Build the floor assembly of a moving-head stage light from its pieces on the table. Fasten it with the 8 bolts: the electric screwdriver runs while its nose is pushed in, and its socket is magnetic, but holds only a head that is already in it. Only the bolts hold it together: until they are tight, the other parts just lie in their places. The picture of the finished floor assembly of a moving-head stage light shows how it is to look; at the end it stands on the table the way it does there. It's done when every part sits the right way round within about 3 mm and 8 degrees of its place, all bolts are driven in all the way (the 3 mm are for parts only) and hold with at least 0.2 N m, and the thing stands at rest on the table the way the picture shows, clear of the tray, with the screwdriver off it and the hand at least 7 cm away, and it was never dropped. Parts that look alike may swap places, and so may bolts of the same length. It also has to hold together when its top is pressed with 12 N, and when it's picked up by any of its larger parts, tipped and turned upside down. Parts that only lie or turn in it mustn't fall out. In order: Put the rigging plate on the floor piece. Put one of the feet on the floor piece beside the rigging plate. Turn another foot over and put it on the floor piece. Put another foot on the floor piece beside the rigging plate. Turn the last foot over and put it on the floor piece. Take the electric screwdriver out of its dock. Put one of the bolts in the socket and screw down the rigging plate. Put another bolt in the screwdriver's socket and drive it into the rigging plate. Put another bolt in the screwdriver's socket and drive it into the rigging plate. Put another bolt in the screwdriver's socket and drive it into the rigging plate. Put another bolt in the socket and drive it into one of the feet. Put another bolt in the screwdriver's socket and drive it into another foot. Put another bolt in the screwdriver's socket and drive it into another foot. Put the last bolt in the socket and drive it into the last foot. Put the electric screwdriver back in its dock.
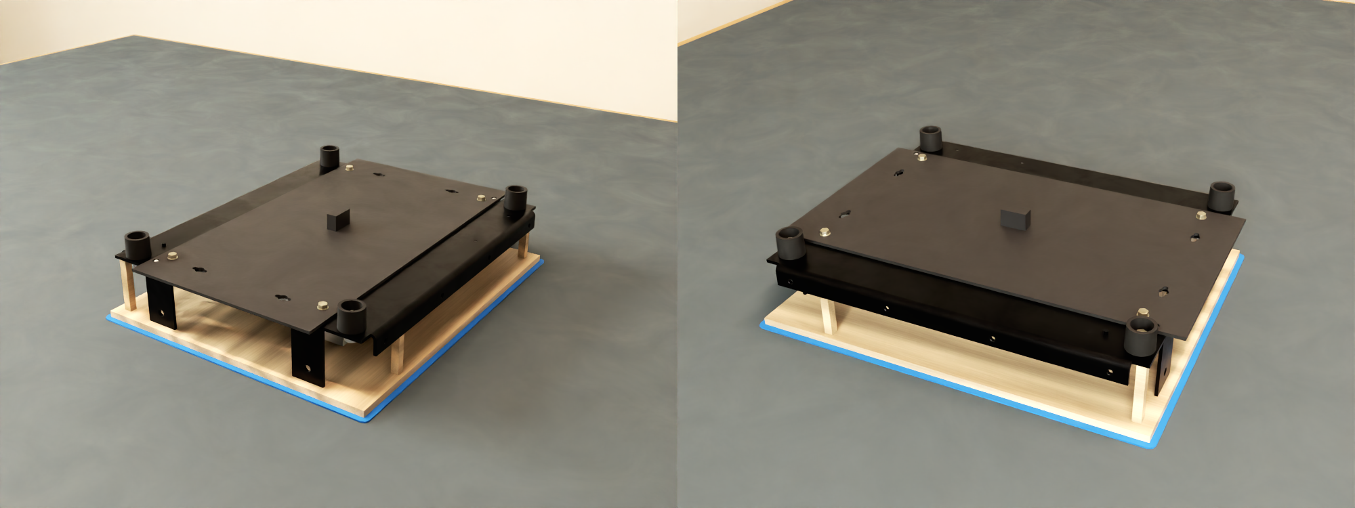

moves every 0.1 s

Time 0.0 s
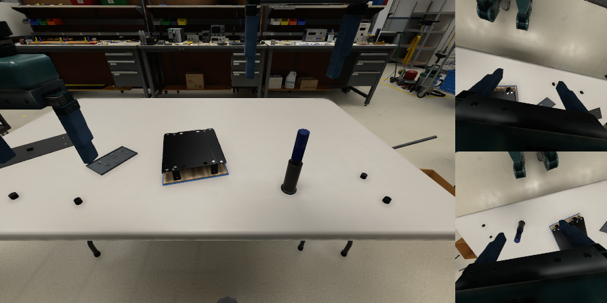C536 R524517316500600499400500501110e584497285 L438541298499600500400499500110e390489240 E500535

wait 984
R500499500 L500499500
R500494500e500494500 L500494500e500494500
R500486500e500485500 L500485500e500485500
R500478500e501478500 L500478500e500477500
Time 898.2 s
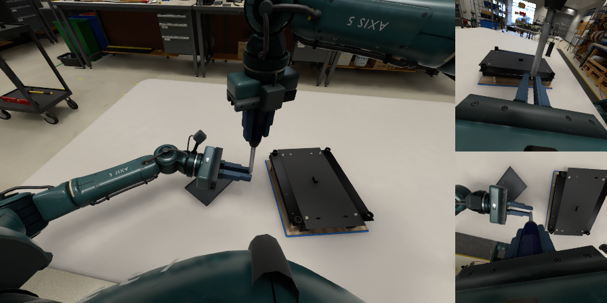C545 R514563325501600500594499533029e581517294 L515597325598515488488500401012e398584289 E510545

hold
hold
hold
hold
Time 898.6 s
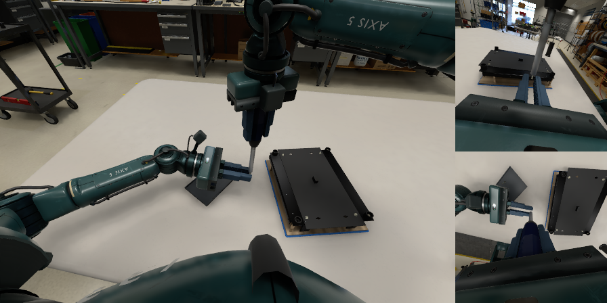C545 R514563325501600500594499533029e581517294 L515597325598515488488500401012e398584289 E510545

hold
hold
hold
hold
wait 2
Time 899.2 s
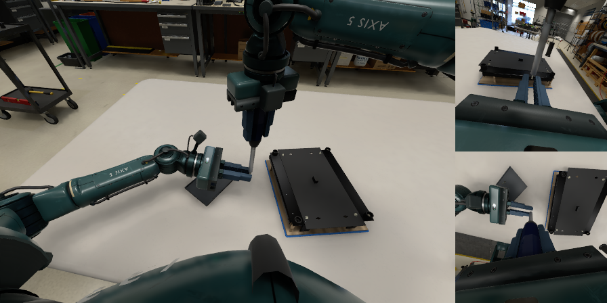C545 R514563325501600500594499533029e581517294 L515597325598515488488500401012e398584289 E510545

hold
hold
hold
hold
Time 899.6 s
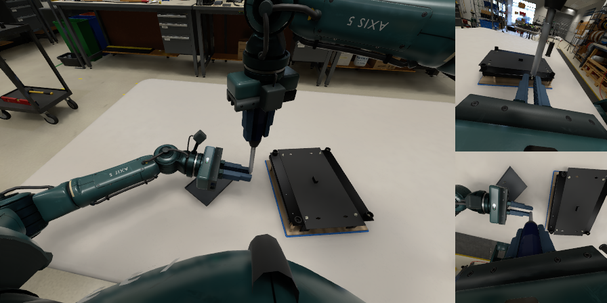C545 R514563325501600500594499533029e581517294 L515597325598515488488500401012e398584289 E510545

hold
hold
L500500499500500500489
hold
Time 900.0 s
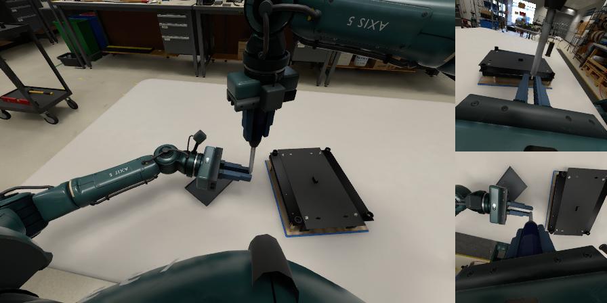C545 R514563325501600500594499533029e581517294 L515597325598515488488500401011e398584289 E510545

L500500500
hold
hold
hold
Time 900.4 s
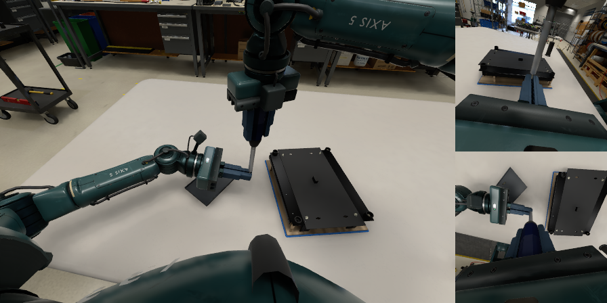C545 R514563325500600501594500533028e581516294 L515597325598516488487500401003e398584290 E510545

hold
hold
hold
hold
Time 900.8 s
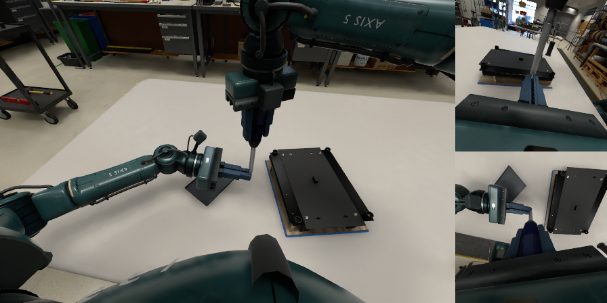C545 R514563325503600500594498533029e580516295 L514597325598516488488500401003e398583290 E510545

L501499499
hold
hold
hold
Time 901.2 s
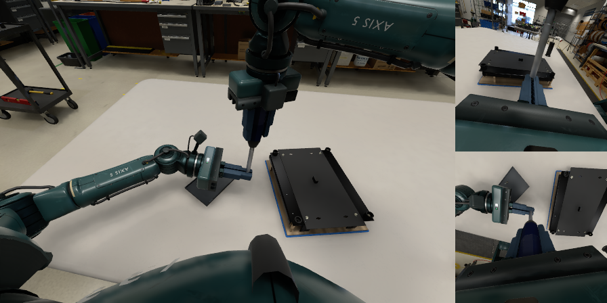C545 R514563325497600500594502533028e582517294 L515597325598515488488500401003e398584289 E510545

R499499500
R500498501
hold
R499497500
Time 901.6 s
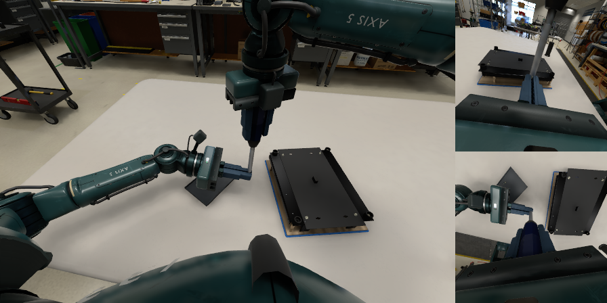C545 R513563325501600501594499533028e580516294 L514597325598516487487500401003e398583290 E510545

R499497500
R501497500
R500497500
R499498500
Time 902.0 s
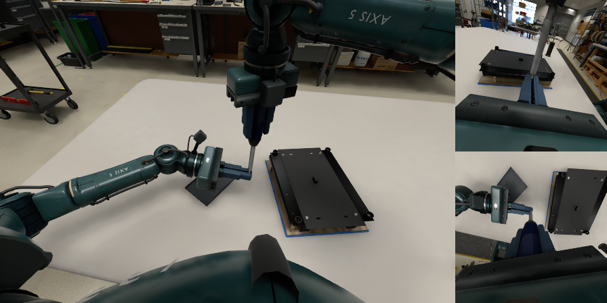C545 R514561325500600499594501533028e581516294 L515597325598516488488500401002e398583289 E510545

R500500500 L501500499500500500500
L500499499
hold
hold
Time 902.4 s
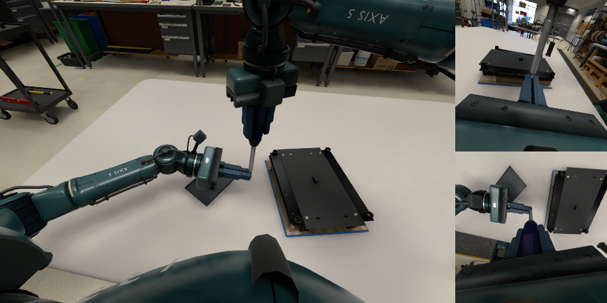C545 R514561325502600499594499533029e580516294 L514597325598516488488500401003e398583289 E510545

hold
hold
hold
hold
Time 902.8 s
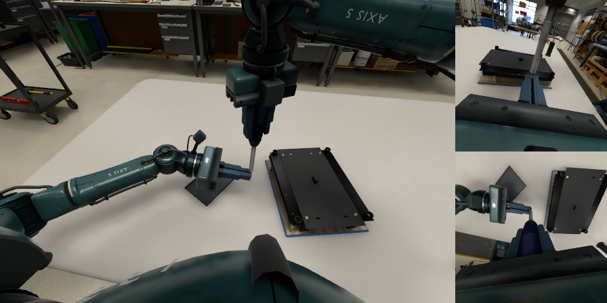C545 R514561325502600499594498533028e580516294 L514597325598516488488500401003e398583289 E510545

L502500500
R499499500 L501499500
hold
hold
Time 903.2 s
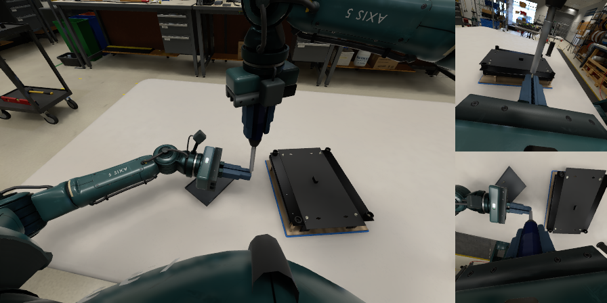C545 R513561325502600500594498533028e580515294 L514597325598516488488499401003e398583290 E510545

R500501500
R499500500
hold
hold
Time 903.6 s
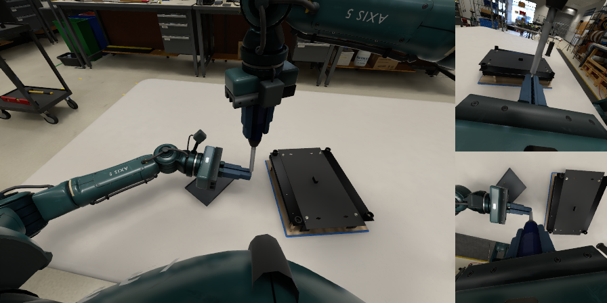C545 R514561326502600501594497533028e580515294 L514597325598516487487500401003e398583290 E510545

hold
hold
hold
hold
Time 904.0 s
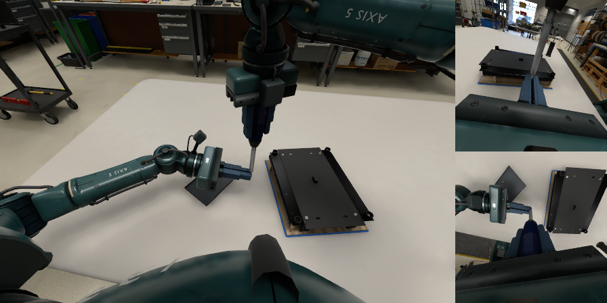C545 R514561325504600499594497533029e579515294 L514597325598516488488500401003e398583290 E510545

hold
hold
hold
R500500499
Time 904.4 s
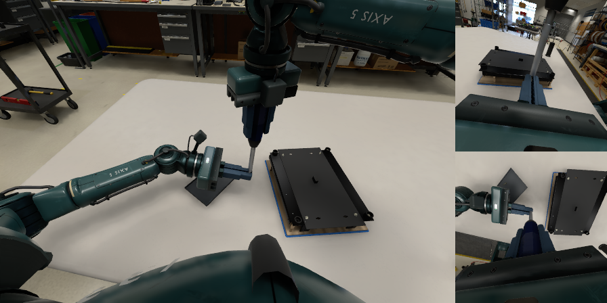C545 R514561326500600501594500533028e580516294 L515597325598515488488499401003e398583290 E510545

hold
hold
hold
hold
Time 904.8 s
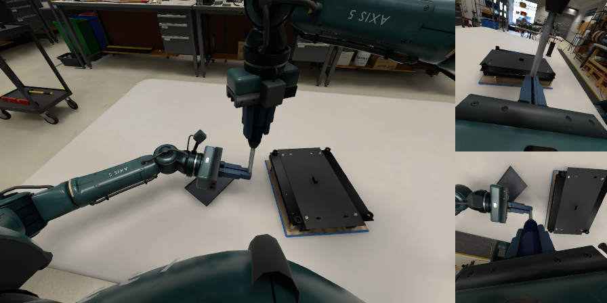C545 R514562325501600499594500533028e580516294 L515597325598516489489500401003e398583289 E510545

R499499501
hold
R500500501
R500499501
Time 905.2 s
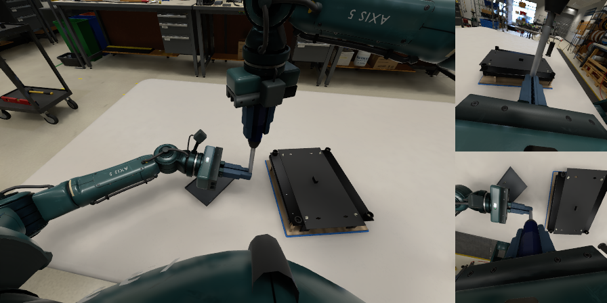C545 R514562326501600500594499533028e580516294 L515597325598516488488500401003e398583290 E510545

R499499500
hold
hold
hold
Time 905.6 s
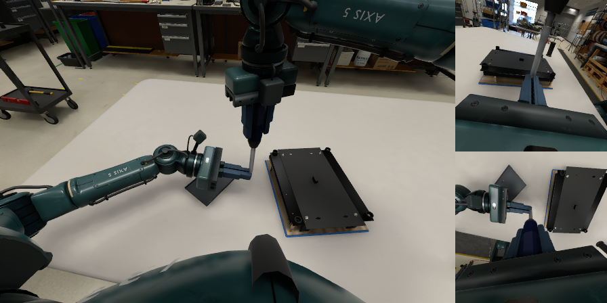C545 R514561325502600499594498533029e579515295 L514597325598516489489500401003e398583289 E510545

hold
hold
hold
R500501501
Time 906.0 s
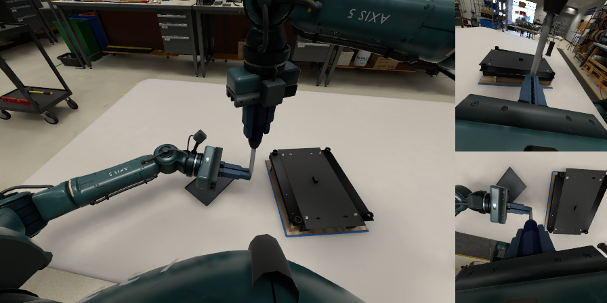C545 R514561326502600499594498533028e580515294 L515597325598516488488500401003e398583289 E510545

R498500500
hold
hold
hold
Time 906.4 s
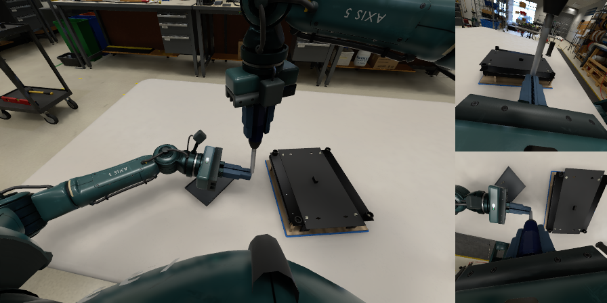C545 R514561326503600499594497533028e579515294 L514597325598516488488500401003e398583289 E510545

hold
hold
hold
hold
